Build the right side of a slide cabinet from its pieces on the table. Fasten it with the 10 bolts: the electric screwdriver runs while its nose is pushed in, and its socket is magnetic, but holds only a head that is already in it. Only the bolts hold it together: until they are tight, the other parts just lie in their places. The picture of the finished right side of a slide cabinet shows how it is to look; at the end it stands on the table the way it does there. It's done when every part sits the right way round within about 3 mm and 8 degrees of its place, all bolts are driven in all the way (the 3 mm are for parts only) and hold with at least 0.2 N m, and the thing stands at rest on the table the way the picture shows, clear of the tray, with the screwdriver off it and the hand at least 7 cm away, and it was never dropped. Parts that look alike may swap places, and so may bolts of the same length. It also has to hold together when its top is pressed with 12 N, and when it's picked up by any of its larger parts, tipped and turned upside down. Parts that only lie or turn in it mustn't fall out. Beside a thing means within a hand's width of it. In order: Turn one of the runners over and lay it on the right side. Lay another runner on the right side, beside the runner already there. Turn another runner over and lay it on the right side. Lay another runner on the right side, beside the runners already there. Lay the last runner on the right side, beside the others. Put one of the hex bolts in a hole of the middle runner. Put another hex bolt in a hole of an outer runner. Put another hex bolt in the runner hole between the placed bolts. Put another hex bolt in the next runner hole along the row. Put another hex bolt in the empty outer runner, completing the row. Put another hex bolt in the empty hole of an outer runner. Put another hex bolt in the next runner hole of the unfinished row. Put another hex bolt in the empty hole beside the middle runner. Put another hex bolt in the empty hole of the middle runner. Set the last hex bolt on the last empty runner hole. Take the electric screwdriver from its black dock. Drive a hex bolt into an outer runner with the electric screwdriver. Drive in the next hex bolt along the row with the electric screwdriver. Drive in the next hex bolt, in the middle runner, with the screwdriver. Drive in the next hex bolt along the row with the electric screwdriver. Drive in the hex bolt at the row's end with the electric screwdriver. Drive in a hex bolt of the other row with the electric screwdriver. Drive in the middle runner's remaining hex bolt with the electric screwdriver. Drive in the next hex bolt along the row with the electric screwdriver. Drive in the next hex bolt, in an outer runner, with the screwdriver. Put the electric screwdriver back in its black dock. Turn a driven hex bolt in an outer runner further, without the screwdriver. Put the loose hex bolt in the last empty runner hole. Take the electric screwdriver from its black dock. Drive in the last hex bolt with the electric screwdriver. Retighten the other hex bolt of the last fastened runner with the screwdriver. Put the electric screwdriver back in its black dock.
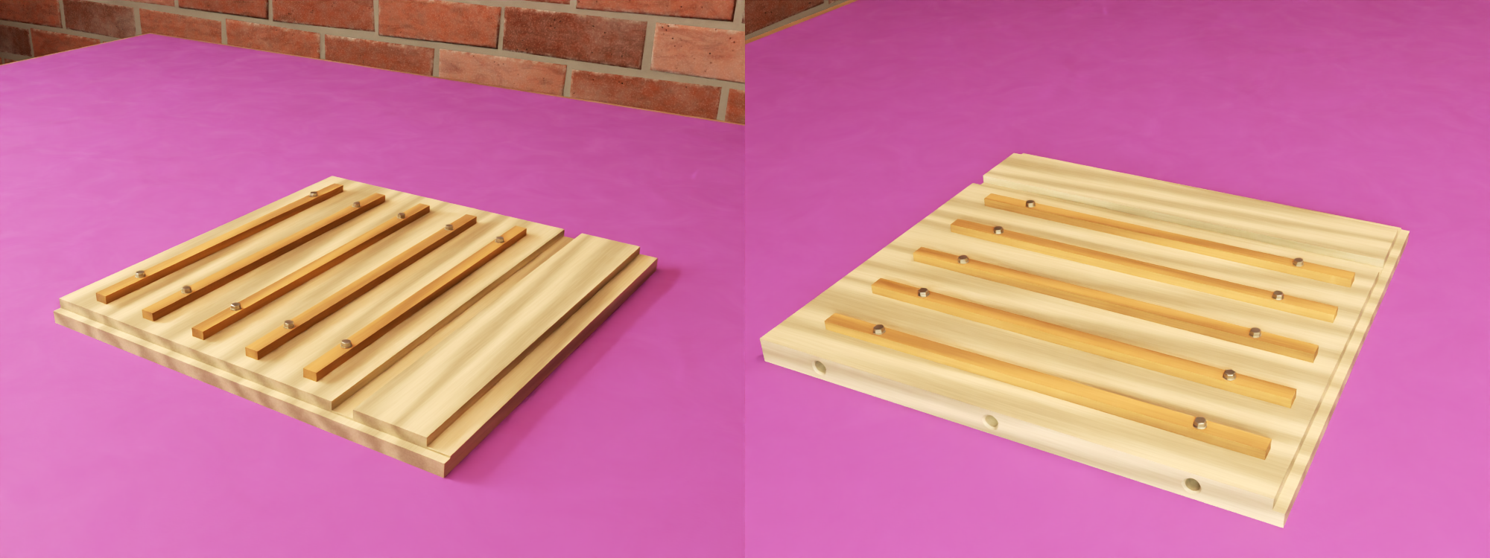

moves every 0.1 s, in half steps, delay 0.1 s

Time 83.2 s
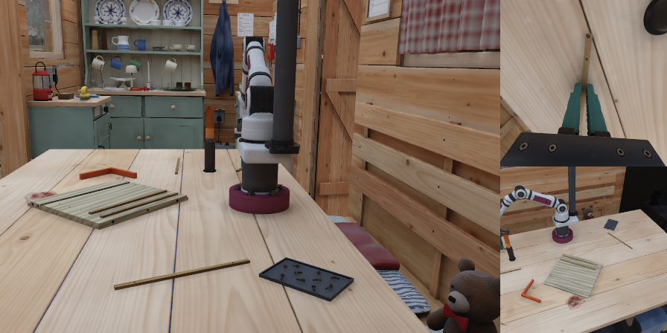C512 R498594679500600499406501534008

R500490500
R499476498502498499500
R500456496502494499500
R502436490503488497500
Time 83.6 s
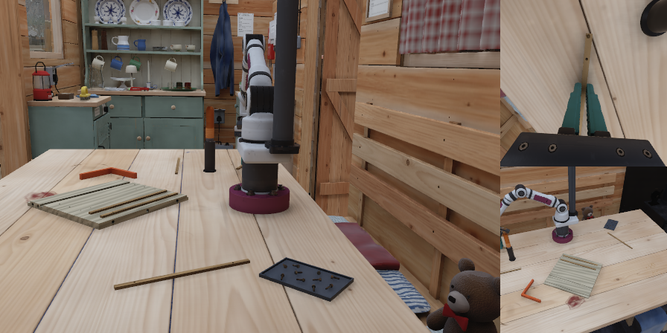C512 R498591679500600500406500533008

R507420486503482492500
R505410482507476490500
R502404479508474488500
R496400477508472488500
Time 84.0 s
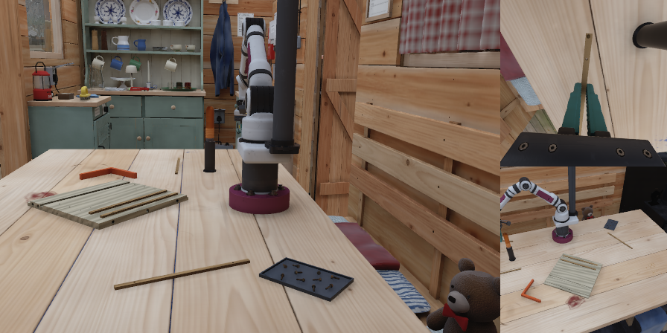C512 R499574676505600505402504519008

R491398476509470487500
R485402476511470486500
R477406478511470486500
R466410478513470485500
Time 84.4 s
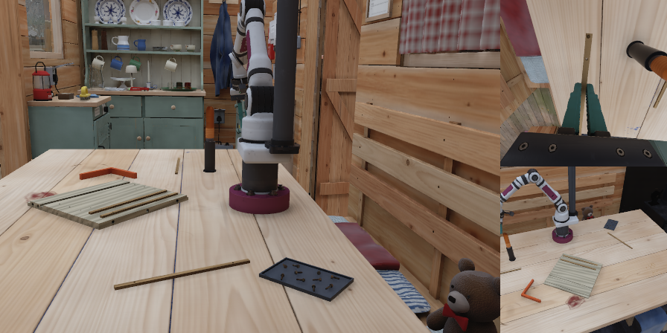C512 R497553671512598515401512499008

R457414478516468486500
R445422477516468486500
R435432477517470488500
R424442473519470489500
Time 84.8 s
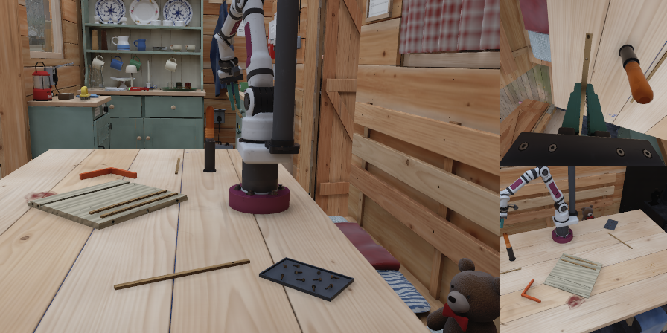C512 R487536667517594530405524479008

R419452471519470489500
R415462468519470489500
R411472468520470491500
R409484465520470491500
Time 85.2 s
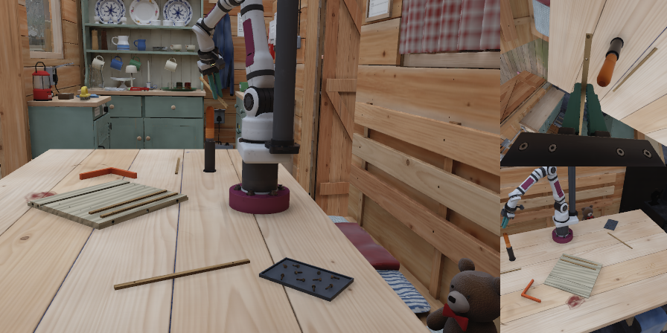C512 R470527661517587547414536464008

R407494461520470491500
R407504459518470492500
R405516460518470492500
R404526458517470490500
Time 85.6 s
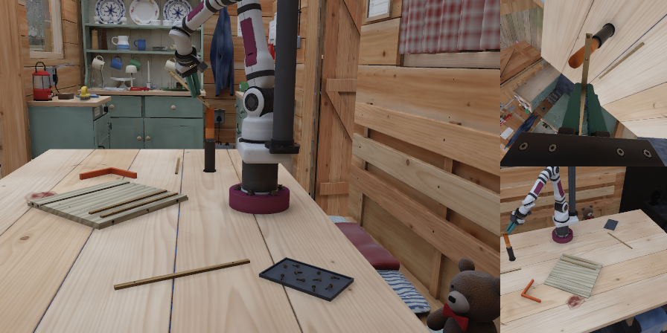C512 R452526653512578562425548454008

R407532459517472490500
R409538460517472490500
R412546461517472488500
R416550461516472486500
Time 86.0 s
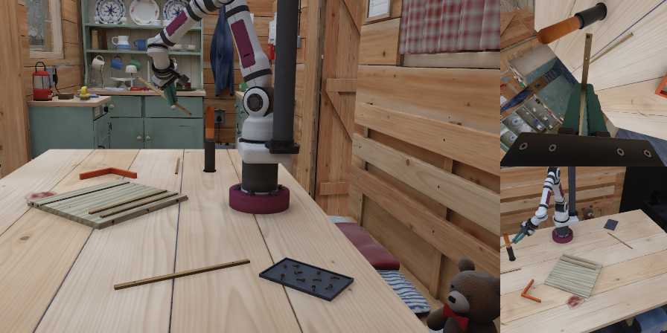C512 R433532645505568573440561448008

R419554462514472487500
R420558464513472485500
R421564466515474484500
R423570467516474482500
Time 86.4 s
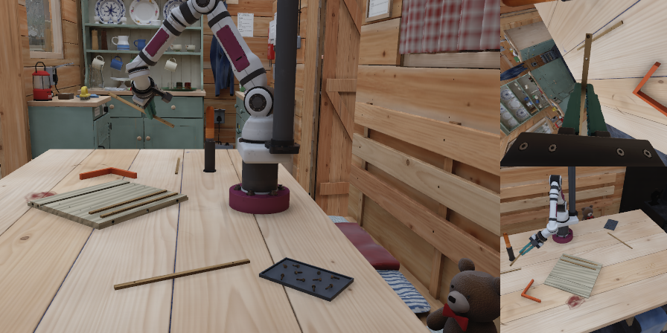C512 R417544637498559581457572446008

R425572470513474481500
R427574476513474481500
R428576478514474478500
R432578481513476476500
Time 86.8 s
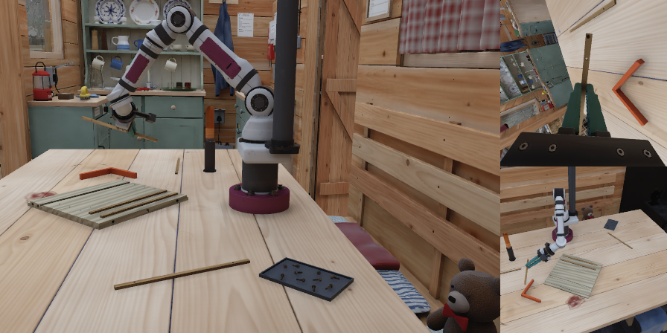C512 R402558632492551586478583449008

R436580485513476476500
R442582489513478476500
R451580489512480479500
R464572492508484483500
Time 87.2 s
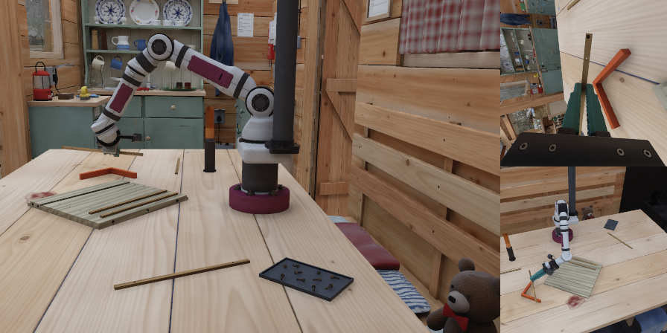C512 R389574629488544589500590455008

R474560496504488489500
R486548498502494495500
R493534499
R497520499
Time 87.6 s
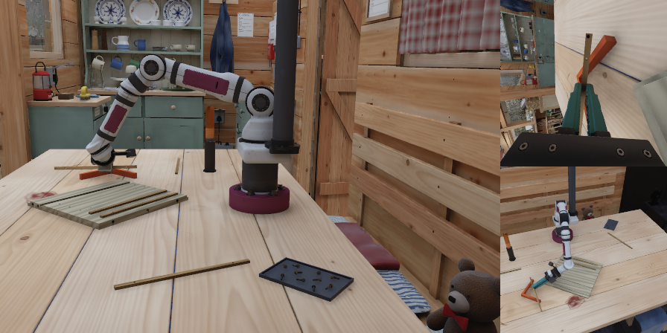C512 R384586628485542590509591459008

R500512500
hold
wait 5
R500500500500500500514
R500500500500500500508
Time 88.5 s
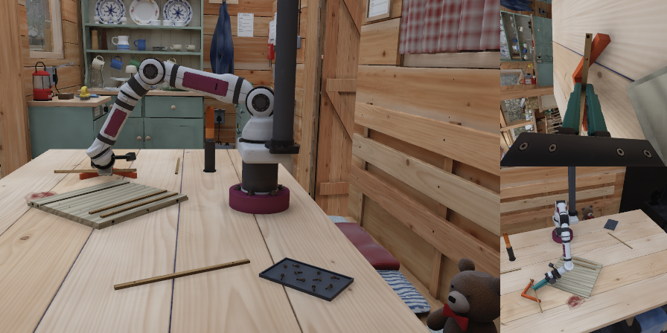C512 R384588628485542589509591459008

hold
hold
hold
hold
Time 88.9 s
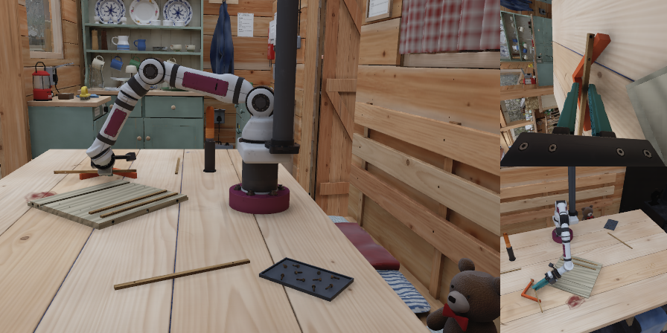C512 R384588628485542589509591459016

R500500496
R500496491
R501494488497500499508
R502494490490500498500
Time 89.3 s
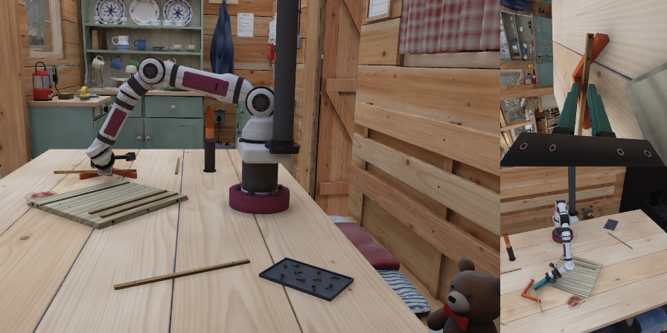C512 R384587627485542589509591459016

R500494491483500497500
R502494495476500496500
R502494499469500494500
R501496502466500493500
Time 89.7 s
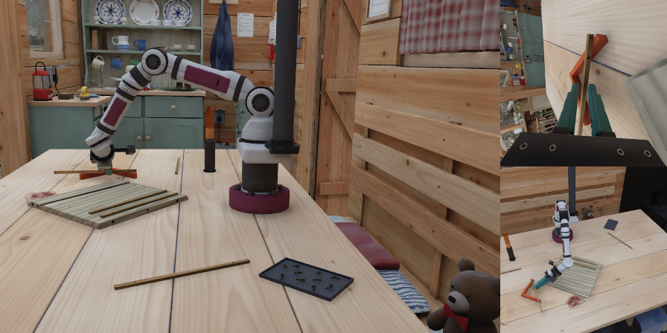C512 R385586625486554583511584447016

R498496501464500494500
R499496503464500492500
R499494503464500492500
R499494503464500494500
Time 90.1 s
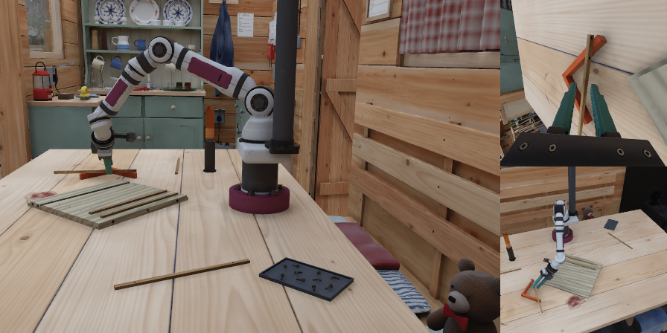C512 R385585626489574566515567428024

R499496503464500494500
R500496504464500494500
R499498503464500494500
R501498502464500494500
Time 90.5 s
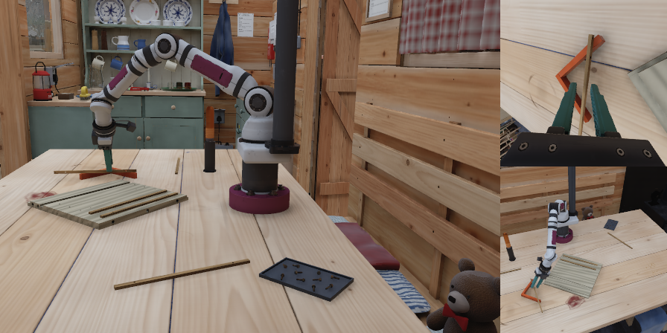C512 R385585627493589546517546413024

R501498502464500494500
R499496503464500494500
R498496501464500492500
R498496501466498493500
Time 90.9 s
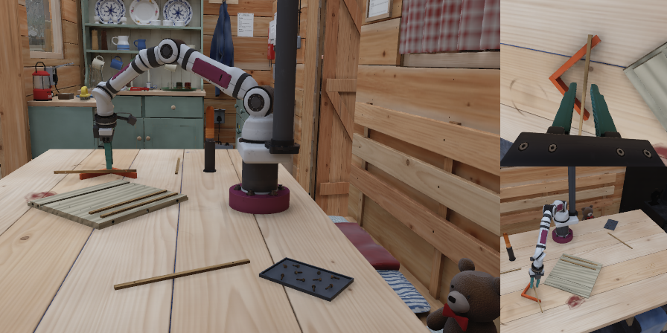C512 R384584627498598519519519404024

R500498500470498496500
R501498502477500497500
R500500500486500498500
R500500500493500499500
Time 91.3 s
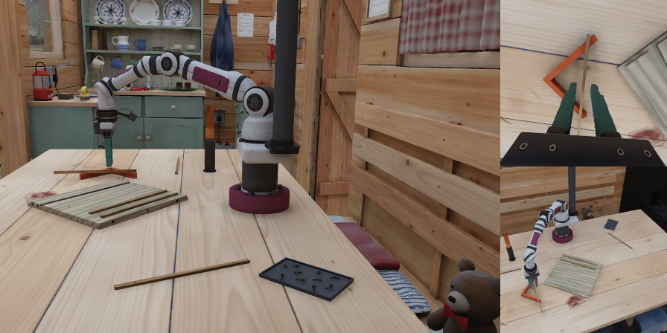C512 R384583627501600501519501402024

hold
R500500500
hold
hold
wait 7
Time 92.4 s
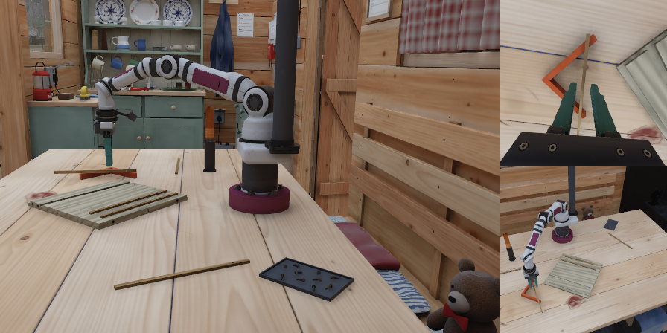C512 R384583627501600500519500402024

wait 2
R500500500500500500496
R500504500
R501508502
R501514502500500500507
R501518502
R500518500
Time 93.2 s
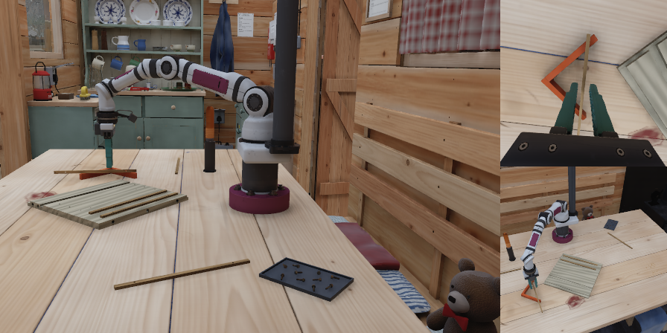C512 R384585627501600500519500402020

R500518500
R502514499
R502510499
hold
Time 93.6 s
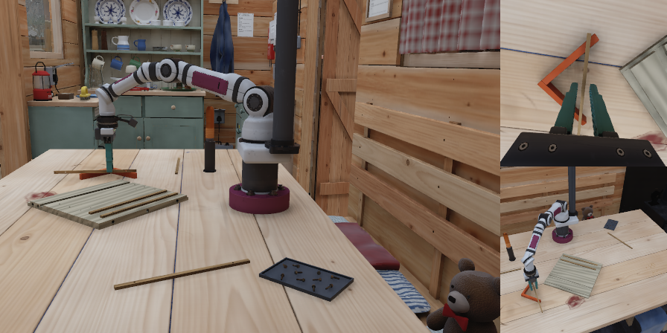C512 R385589627501600500519500402020

hold
R500500500500500500480
hold
hold
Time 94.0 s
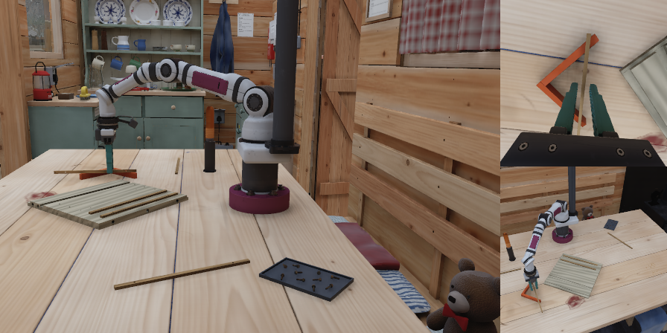C512 R385589627501600500520500402016

hold
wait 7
R501498502
R499496503504500500500
R498494501510500502500
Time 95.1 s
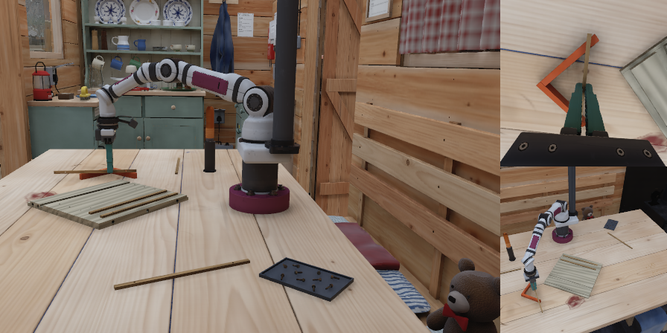C512 R385589627501600500520500402005

R500494500517500503500
R500496500526500504500
R501498502533500505500
R499498503536500506500
